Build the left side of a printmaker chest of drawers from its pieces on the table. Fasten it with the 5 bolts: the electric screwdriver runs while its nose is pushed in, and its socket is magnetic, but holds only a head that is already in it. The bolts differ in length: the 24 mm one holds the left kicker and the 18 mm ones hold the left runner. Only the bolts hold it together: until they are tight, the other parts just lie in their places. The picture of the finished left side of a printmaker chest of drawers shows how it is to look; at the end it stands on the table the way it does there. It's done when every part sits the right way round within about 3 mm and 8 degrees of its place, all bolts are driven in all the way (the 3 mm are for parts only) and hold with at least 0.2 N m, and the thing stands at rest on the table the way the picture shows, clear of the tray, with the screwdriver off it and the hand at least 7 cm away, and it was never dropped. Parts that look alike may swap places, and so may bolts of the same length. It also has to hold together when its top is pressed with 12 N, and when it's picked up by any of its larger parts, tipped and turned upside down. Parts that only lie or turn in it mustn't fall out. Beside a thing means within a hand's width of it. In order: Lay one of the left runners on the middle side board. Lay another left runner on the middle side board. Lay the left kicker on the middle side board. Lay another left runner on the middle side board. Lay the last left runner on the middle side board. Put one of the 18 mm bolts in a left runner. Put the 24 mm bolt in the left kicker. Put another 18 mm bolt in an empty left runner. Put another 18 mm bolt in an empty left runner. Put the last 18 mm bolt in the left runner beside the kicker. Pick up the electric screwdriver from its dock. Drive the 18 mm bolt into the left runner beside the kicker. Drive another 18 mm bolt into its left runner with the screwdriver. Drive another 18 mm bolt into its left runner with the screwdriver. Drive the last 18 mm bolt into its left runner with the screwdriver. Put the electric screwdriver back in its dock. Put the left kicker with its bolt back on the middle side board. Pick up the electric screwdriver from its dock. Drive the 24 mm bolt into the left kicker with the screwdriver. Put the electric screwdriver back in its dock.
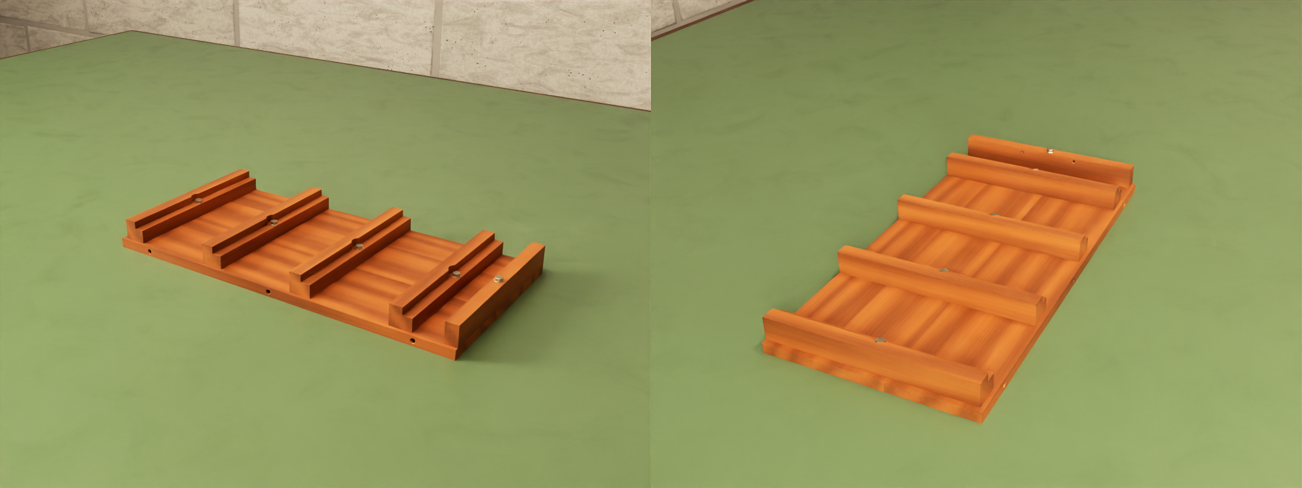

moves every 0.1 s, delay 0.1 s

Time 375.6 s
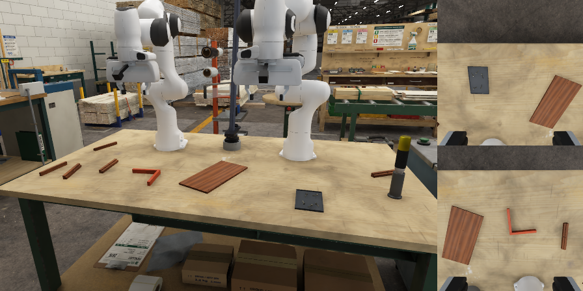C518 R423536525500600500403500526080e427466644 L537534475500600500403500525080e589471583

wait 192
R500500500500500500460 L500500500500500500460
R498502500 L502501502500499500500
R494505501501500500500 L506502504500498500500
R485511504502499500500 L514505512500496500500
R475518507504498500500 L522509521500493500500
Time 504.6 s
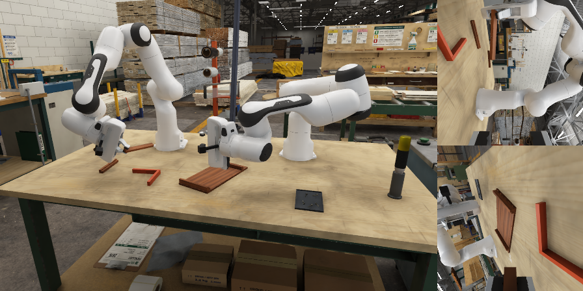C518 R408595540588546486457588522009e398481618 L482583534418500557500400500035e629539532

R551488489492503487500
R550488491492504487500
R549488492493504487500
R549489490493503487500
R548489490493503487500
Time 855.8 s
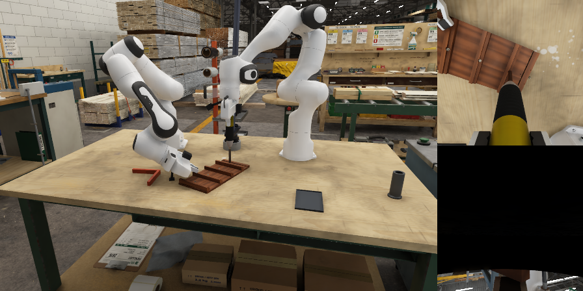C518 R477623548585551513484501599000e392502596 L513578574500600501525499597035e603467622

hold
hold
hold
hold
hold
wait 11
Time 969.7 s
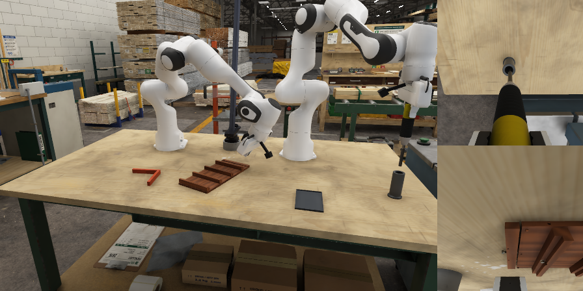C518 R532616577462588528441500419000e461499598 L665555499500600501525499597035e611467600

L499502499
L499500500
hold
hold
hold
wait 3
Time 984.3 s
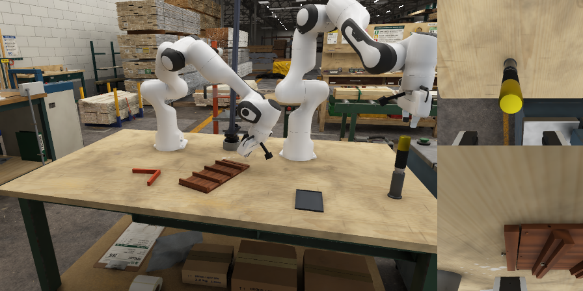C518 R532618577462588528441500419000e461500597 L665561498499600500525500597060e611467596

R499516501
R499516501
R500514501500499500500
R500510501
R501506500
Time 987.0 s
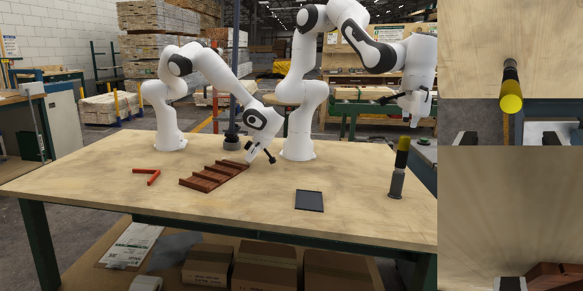C518 R535628583457588518461500408000e467506597 L665561498499600500525500597060e611467596

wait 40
R500500500500499500532
R500497500
R500494500500500500500
R499489498500501500500
R497486495500502500500
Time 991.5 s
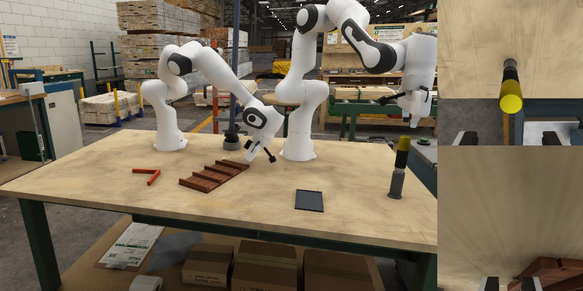C518 R535626583457588518461500408027e467505597 L665561498499600500525500597060e611467596

R492487488500505500500
R486491481500507500500
R481496476500509500500
R480498474500510500500
R481500474500510500500
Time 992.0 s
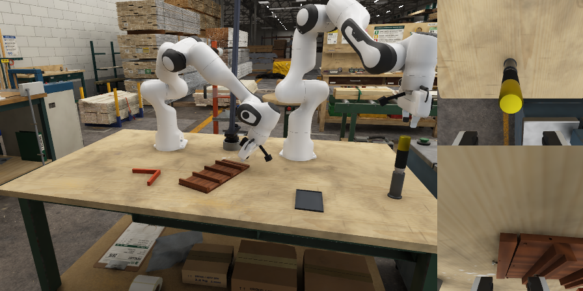C518 R529621575460589523451500413032e462501597 L665561498499600500525500597060e611467596

R483503477500509500500
R489507485500506500500
R494511493
R498511498
R499509499e500507494
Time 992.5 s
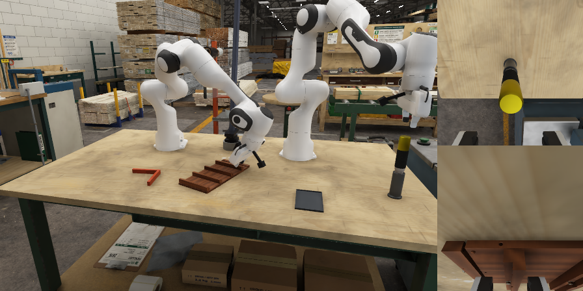C518 R522624567462589527442500419032e458502594 L665561498499600500525500597060e611467596

R500506500
R499504500
R500501500500500500500
hold
hold
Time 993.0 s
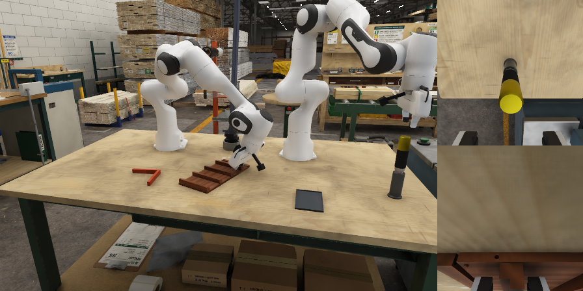C518 R522627566462588527442500419032e458504592 L665561498499600500525500597060e611467596

R500500500
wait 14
R500500500500500500468
hold
hold
hold
hold
hold
hold
hold
hold
hold
hold
R500500500
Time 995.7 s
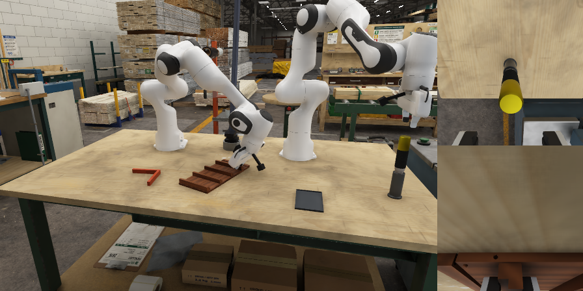C518 R522627566462588527442500419017e458504592 L665561498499600500525500597060e611467596

R500500499
R499500497
R497499496
R495499494
R495499493
R496499493
R495499494
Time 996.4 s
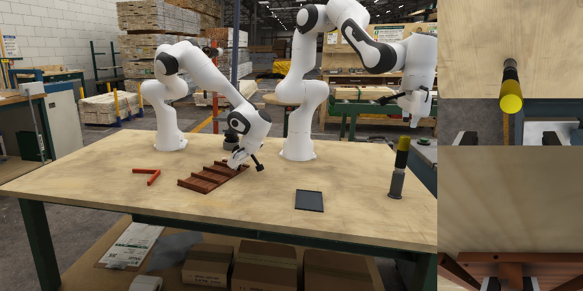C518 R520627564463589528441501419017e457504592 L665561498499600500525500597060e611467596

R495499494
R496499494
R497499495
R498500497
R499500498500500501519
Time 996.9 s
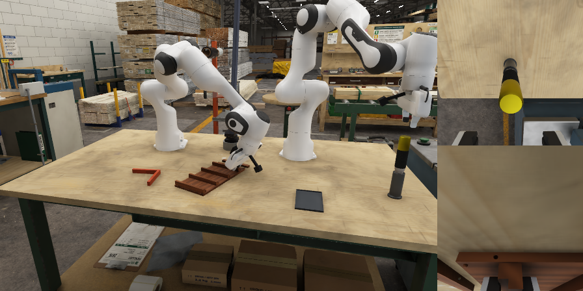C518 R518627561463589527441501419017e456504591 L665561498499600500525500597060e611467596

hold
hold
hold
hold
hold
hold
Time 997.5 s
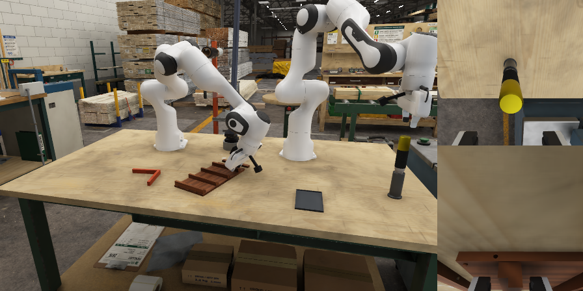C518 R518627561462588528441500419036e456504591 L665561498499600500525500597060e611467596

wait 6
R500498500
R499495500
R500490502499500500504
R503486503
R510486510500500500500
R517491519
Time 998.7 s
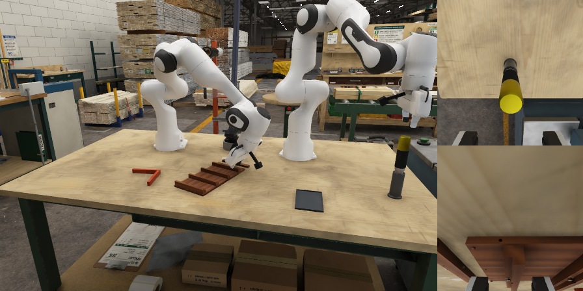C518 R519622562462589527441499419040e456502593 L665561498499600500525500597060e611467596

R523495527
R524497529
R520498525500499500500
R514499517
R508500509
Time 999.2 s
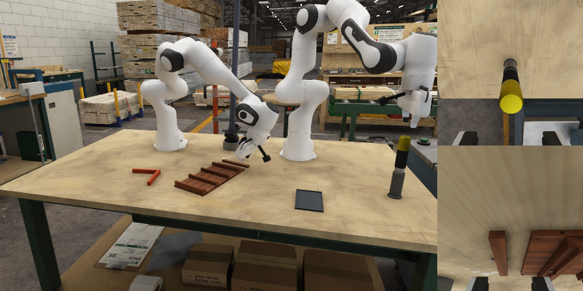C518 R530620575462589527442499418040e461501597 L664561498499600500525500597060e611467596

hold
hold
R500500500
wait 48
R500500500500500500495
R500501500
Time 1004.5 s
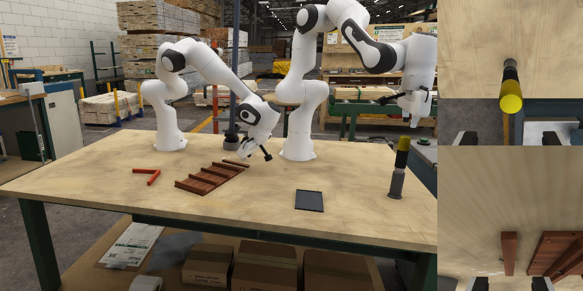C518 R531620576462589527442500419040e462501597 L665561498499600500525500597060e611467596

R500503500
R500507500
R500513501
R500516501
R500516500
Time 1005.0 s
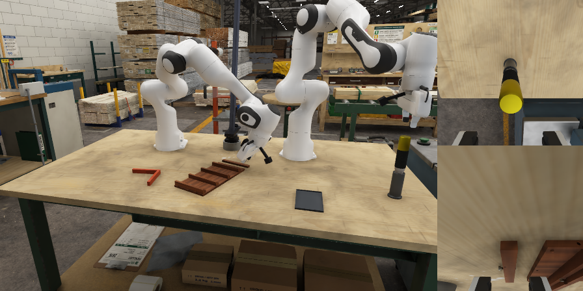C518 R531625577462588527442500419035e463504595 L665561498499600500525500597060e611467596

R500512499
R501509500
R501506501
hold
hold
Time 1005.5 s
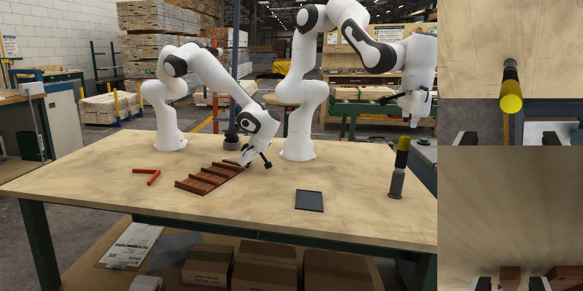C518 R531629577462588527442500419035e464506594 L665561498499600500525500597060e611467596

hold
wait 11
R500500500500500500465
hold
hold
hold
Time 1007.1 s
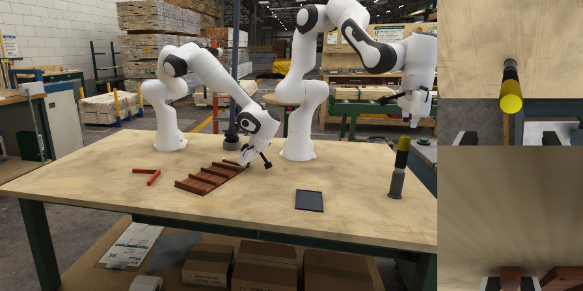C518 R531629576462589527442500419016e464506594 L665561498499600500525500597060e611467596

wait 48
R500499500 L497500501500501500492
R500497500 L493500502500502501500
R500492500 L484502504501505502500
R500485499 L473505506501509503492
R500480499 L461506507502512504500
